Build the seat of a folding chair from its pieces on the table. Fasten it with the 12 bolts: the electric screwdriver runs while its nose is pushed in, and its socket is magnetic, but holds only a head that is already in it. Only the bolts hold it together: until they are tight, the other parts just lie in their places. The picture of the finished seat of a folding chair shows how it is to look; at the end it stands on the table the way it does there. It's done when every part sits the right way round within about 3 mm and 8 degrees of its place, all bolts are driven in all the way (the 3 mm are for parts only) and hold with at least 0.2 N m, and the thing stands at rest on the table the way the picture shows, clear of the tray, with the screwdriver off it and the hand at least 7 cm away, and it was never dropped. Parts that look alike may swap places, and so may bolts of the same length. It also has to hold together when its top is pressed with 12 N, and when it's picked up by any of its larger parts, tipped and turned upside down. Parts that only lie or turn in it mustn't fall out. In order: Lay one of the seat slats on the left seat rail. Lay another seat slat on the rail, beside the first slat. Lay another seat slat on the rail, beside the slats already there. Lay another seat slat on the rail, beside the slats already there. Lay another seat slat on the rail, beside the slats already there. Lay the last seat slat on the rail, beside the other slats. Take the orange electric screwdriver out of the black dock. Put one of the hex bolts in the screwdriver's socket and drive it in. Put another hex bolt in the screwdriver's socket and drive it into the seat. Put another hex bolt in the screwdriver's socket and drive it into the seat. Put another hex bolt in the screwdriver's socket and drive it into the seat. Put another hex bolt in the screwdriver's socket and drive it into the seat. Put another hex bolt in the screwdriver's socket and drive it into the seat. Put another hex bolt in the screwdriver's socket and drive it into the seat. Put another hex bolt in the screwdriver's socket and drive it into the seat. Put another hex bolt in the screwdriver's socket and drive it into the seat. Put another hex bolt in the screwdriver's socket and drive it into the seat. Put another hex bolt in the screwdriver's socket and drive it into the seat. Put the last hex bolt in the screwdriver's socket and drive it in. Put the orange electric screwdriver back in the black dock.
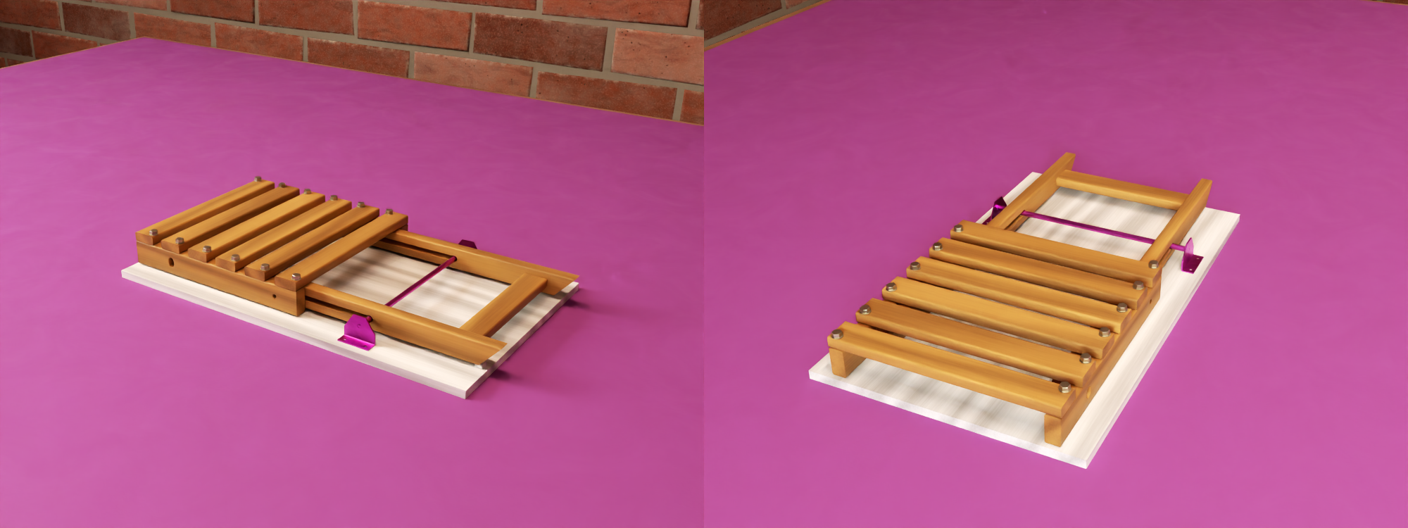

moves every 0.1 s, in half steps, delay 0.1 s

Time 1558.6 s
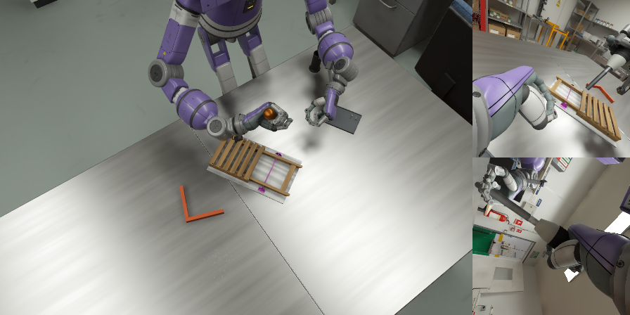C563 R536709382581486443546456577000t535565602i520537570m505535569r491532563e435721442 L552750411418551473466494594000t518459606i519447607m507455563r490457556e573734520

R537504531501498484500 L474502495509478518500e483508515
R530514524502498490500r499512491 L484502497504488509500
R523522519501498494500 L492502499501494504500e501500504
R513522515
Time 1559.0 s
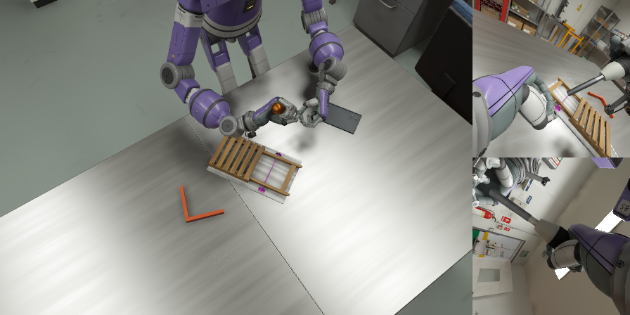C563 R543711388580478444541452578000t535565601i520537570m505535569r491532563e442727446 L548750410417544466456487589000t518460606i519447608m507455563r490457556e570735522

R509518508t498507496 Lt501494496
R505512505m500510487
L500498500
R502502502
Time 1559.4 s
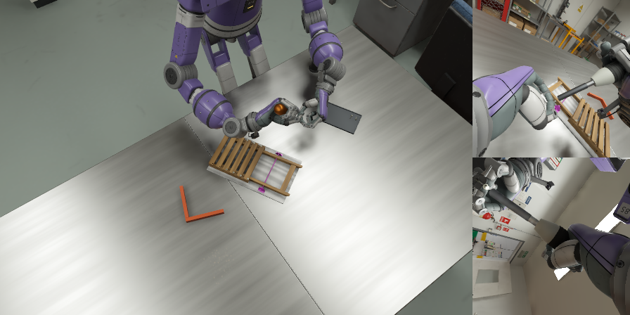C563 R544714389580478445540452578000t535565602i520537570m505535569r491532564e444728447 L548750410417544466456487589000t518460606i519447608m507455563r490457556e571735522

Rt497508496
hold
hold
hold
Rt498508494m501510487
hold
hold
Rt498508494r499512490
hold
hold
hold
Rm500510487
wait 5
Ri502508485m499510487
hold
hold
Rt499503498
R498500498502500498500t500501500
R495508493507496493500t500501500
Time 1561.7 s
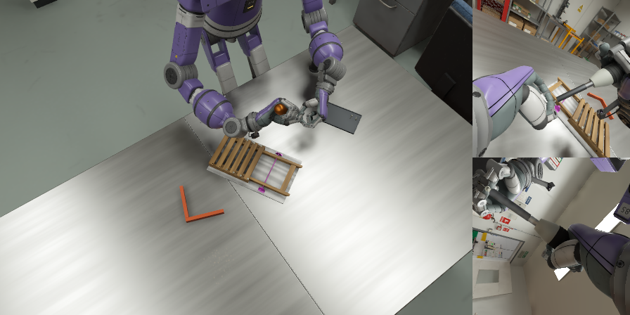C563 R544714389580478445540452578000t535565602i520537570m505535569r491532563e444728447 L548750409417544466456487589000t518460606i519447608m507455563r490457556e571735522

R492514488512496490500
R494514487515508497500
R498508491515516505500t498503498m500510488
R498504498 L500500502
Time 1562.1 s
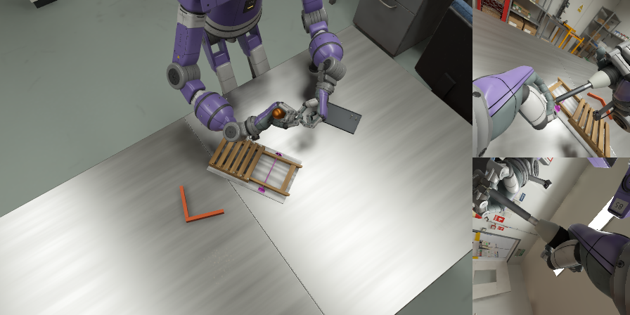C563 R543717386578479441540444573000t536563603i520536570m505535569r491532563e445730450 L548750409417544466456487589000t518460606i519447608m507455563r490457556e571735522

R500500502498498500500t498504497
R503496507489484494500t499503498
R506494509484476489500t499502499
R506494511486476489500
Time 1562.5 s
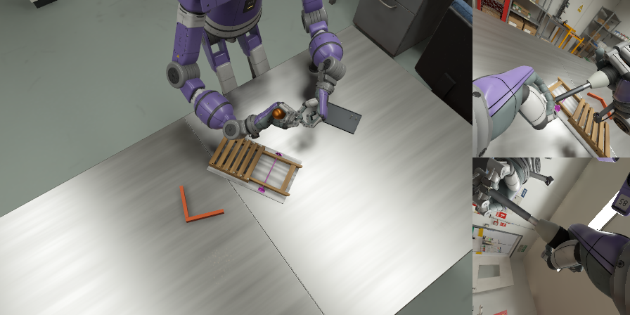C563 R543716388580476445536446576000t535564602i520536570m505535569r491532563e447729447 L548750410417544466456487589000t518460606i519447608m507455563r490457556e571735522

R506494509491484494500
R504496503500498500500
R503502494509512506500m501510487 Li501504498
R500508490516522511500t499503498
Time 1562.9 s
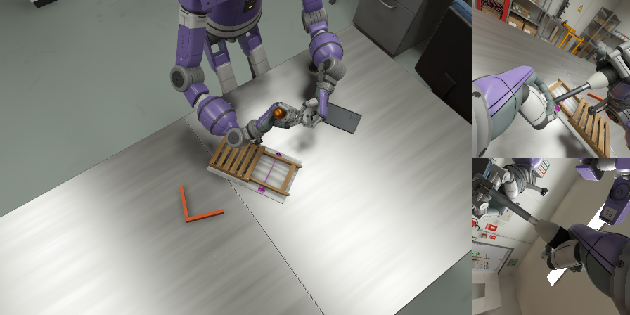C563 R544716389582473450530447579000t535563603i520536570m505535569r491532564e449729446 L548750410417544466456487589000t518460606i519447608m507455563r490457556e571735522

R496510489518526514500
R495508493513520509500t498504498
R496504499506508503500t498503499i501509486
R501498504495492495500t499502499
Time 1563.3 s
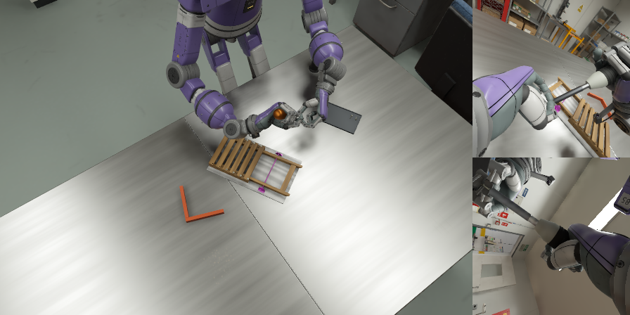C563 R543718387577482439543443570000t535563603i520536570m506535569r491532563e445730450 L548750410417544466456486589000t518460606i520447608m507455563r490457556e571735522

R505494507489484492500m500510487
R505496505493488495500r499512489
Rt499503499
Rt499503498
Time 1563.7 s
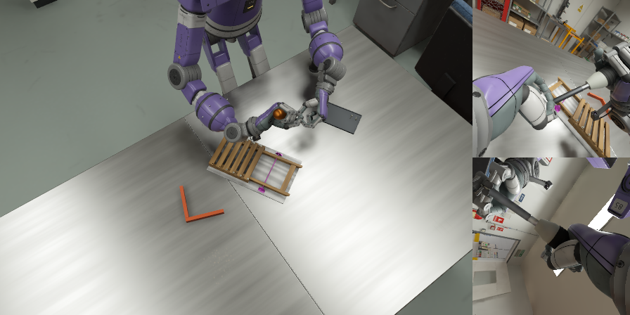C563 R544717388581477446535446576000t535563603i520536570m506535569r491532563e447729447 L548750410417544466456486589000t518460606i520447608m507455563r490457556e571735522

Rt498504498 Lt502493496i500504498
hold
Rt498505498m499510487r499512490
hold
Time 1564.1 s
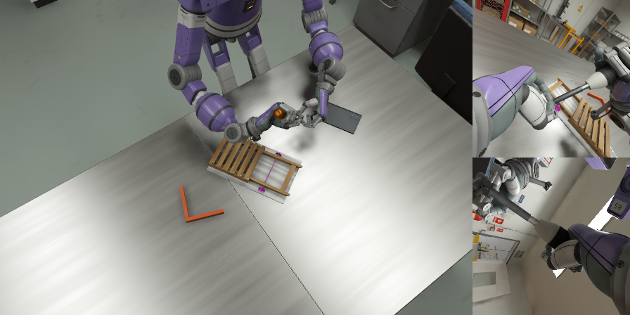C563 R544717388581477446535446576000t535564603i520536570m505535569r491532563e447729447 L548750410417544466456487589000t518460606i519447608m507455563r490457556e571735522

Rt498505497
hold
Rt498506496
hold
hold
Rt498506496
Rm500509487
hold
Rt498507496
hold
hold
Rm501510487
hold
Rt498507495
hold
hold
hold
Lt502493495
Rt498507495m500509487
hold
hold
hold
Rt498507496
hold
Rm499510487
hold
hold
Rt498508495
hold
hold
hold
Rm500509487
hold
hold
hold
Rr499512491
hold
Rm501510487
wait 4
Rr499512490
Rm500509487
hold
Rt497508494
hold
hold
hold
Rt498508495
hold
Rm499509487
hold
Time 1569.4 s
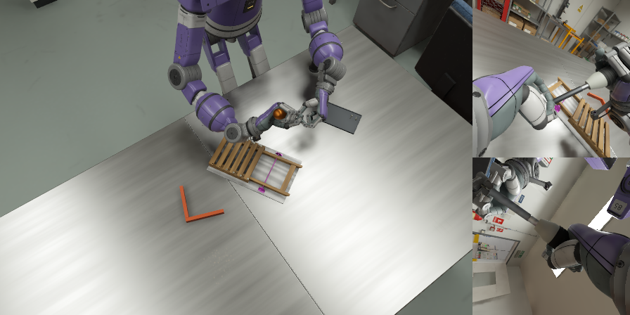C563 R544717388581476446535446576000t534565602i520537570m505535569r491532564e447729447 L548750410417544466456487589000t518460606i519447608m507455563r490457556e571735522

hold
Li501503499
Ri502508485
Rt499508495
hold
Rm500509487 Li500504499
hold
Rr498511489
Li500503499
Rt498508494
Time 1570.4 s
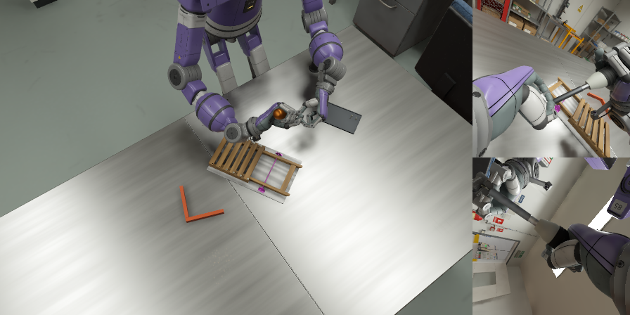C563 R544717388581476446535446576000t535566601i520537570m506535569r491532563e447729447 L548750410417544466456487589000t518460606i519447608m507455563r490457556e571735522

Rr499512490
hold
Rm501510487
hold
Lt501496497i500502499
Lt500499500i500501500
Lt500501500i500499500
L500500500t500502500i500498500
R498496500 L504498501t500501500i500499500
R496492497m500510487 L512494502502500498500t501501500i500499500
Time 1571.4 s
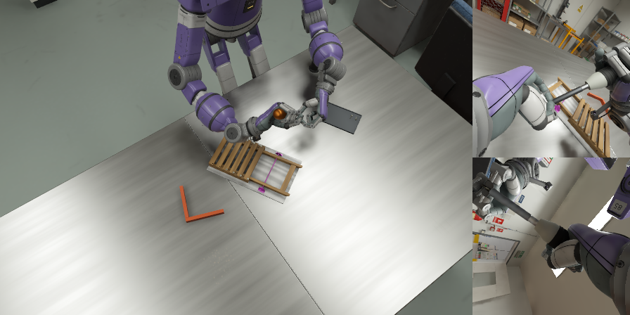C563 R544717388581476446535446576000t535566601i520537570m506535569r491532563e447729447 L549750410417544466456487589000t518461606i519446608m507455563r490457556e571735522

R489488494500502500500t498507495r499512490 L516492503505502497500t500504500i499495500m500500501r500500501
R477488494499502506500t498505497 L516492501509504496500t500506500m500501505r500502505
R457490492497504514500 L509492494514504492500t499504500i499496500m500502507r500503506
R432492491496506522500m499510487 L499496485519504485500m500501507r500502506
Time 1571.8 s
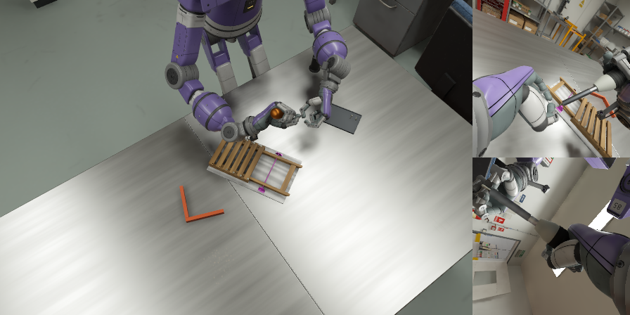C563 R539715387581479445539448576000t535565601i520537570m506535569r491532563e441727447 L552748410418549470458483589002t518466606i518441608m507456568r490459561e574734520

R412498493494510529500t499502499 L483500483520502479500i500499500m500500505r500500505
R395508496493512537500t499501500 L468504486517498473500m500500502e506490467
R396518503492512541500 L454508493510494469500m500500502r500500502e505494483
R406524504493510539500 L451518501497492471500m500500502e500500500
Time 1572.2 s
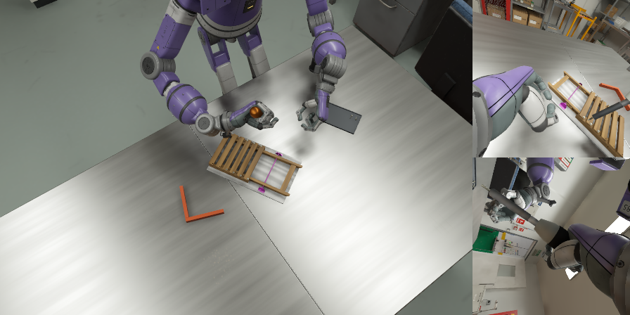C563 R519717386579496439555463575000t535563603i520536570m505535569r491532563e420715450 L546750407428565476453480586003t517466606i518440608m507457572r490459565e575732513

R418532503494510533500 L448528506490492476500t500500501e484510517
R439540501496508524500t498504498i501509485 L447538510485492483500e479514526
R457542500497506518500 L449542509484492489500
R478538498 L460540509487494493500
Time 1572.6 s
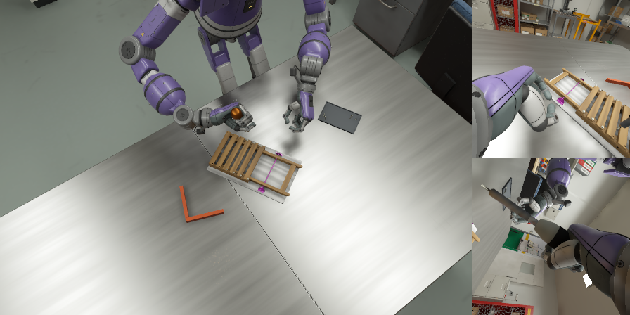C563 R505725386575508435565478572000t535563603i520536570m505535569r491532563e409707455 L536757408439572466447495584003t517466607i518440608m507457574r490460566e571734518

R490532498501500504500t498505497m500510487 L469532504490496498500
R498522498502500502500 L482522501494498499500
R500514500 L492512500
R500506500t498505497 L498506502
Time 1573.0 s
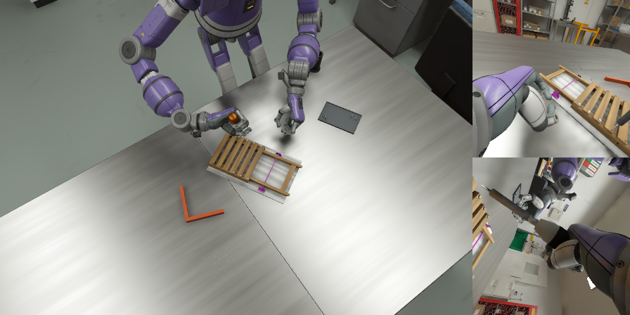C563 R504731386575509434566479572000t535564603i520536570m505535569r491532563e410708455 L532762409441571462445500584003t517466607i518440608m507457574r490460566e566736521

hold
R500500500t498506496
hold
R500500500r499512491
Rm501510487
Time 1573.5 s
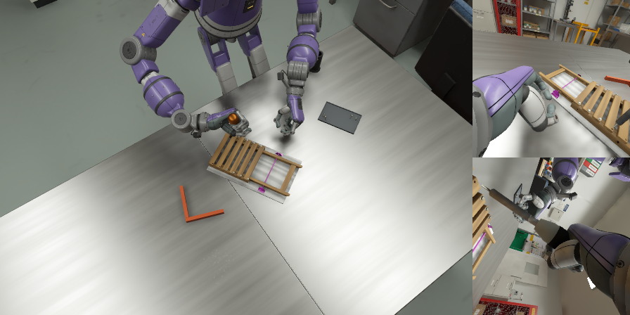C563 R504731386575509434566479572000t535565602i520537570m506535569r491532564e410708455 L532762409441571462445499584003t517466607i518440608m507457574r490460566e565736521

Rt498506496
hold
hold
Rt498506496
Rr499512490
Rt498507496
Rm500510487
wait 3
Rt497507496
hold
Rm499510487
R502502500
R502504502502500502500
R502506502
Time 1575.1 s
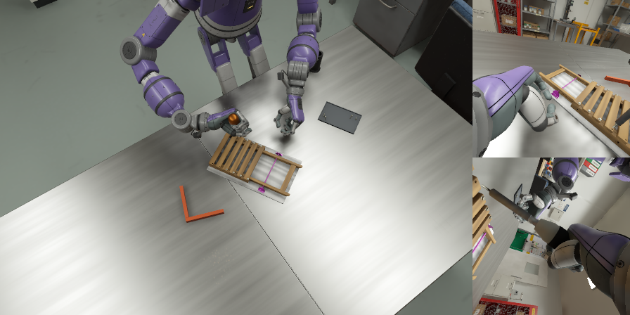C563 R504732386575509434566479572000t534565602i520537570m505535569r491532563e411709455 L532762409441571462445499584003t517466607i518440608m507457574r490460566e565736521

R500506502t498508495
R500506500
hold
R500502500t498508494
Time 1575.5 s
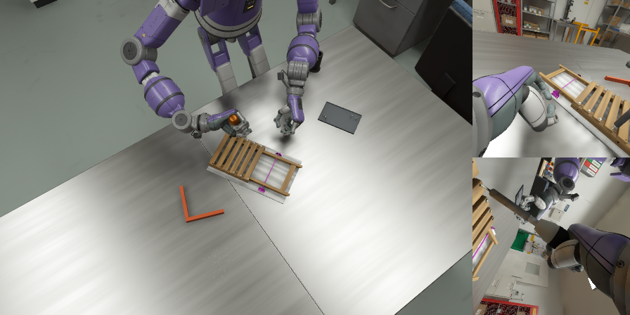C563 R504733386575509434566479572000t534565602i520537570m505535569r491532563e411709455 L532762409441571462445499584003t517466607i518440608m507457574r490460566e565736521

Rm500510487
R498502498
R500502500498500502500
R504498509491500506500i502509485
R508496520484500509500
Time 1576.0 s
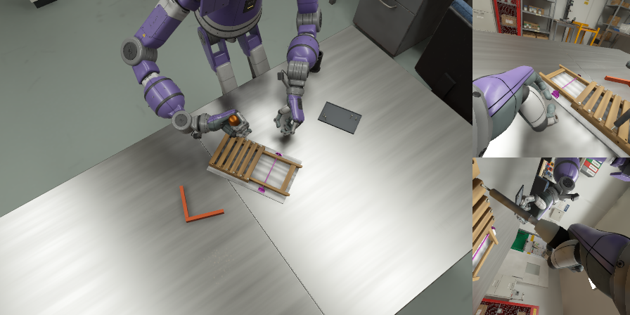C563 R504733386575509434566480572000t534565602i520537570m505535569r491532563e410708455 L532762409441571462445499584003t517466607i518440608m507457574r490460566e565736521

R513494527478500510500t498507496
R515494529476500510500t499503498m501510487
R515494529477500512500t500501500
R513498527480500510500
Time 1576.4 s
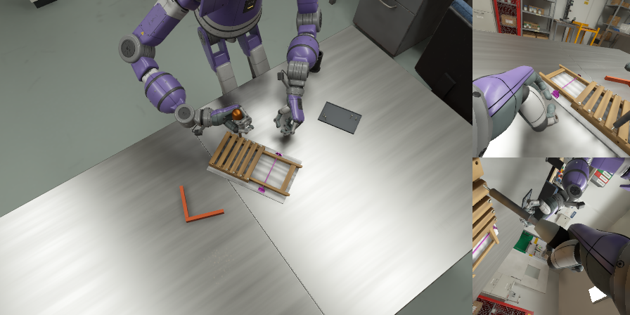C563 R507732391574505433567496574000t535564602i520537570m506535569r491532563e408707458 L532762409441571462445499584003t517466607i518440608m507457574r490460566e565736521

R509498518488500508500
R504500509495500503500
R502500502t498503498
Rm500510487
